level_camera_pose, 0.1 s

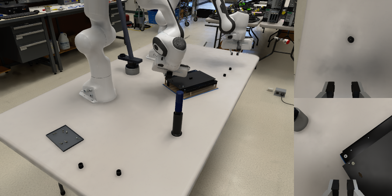R 118 520 1139, -12 83 55, 98 19 -8, 13. L 634 513 1489, 0 100 0, -98 0 19, 29. Camera 1375, 0 51 86, 100 1 0
R530630535488583555598519492013 L659628622500600500402500519029

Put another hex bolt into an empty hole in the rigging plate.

R522630526480582555593534483013
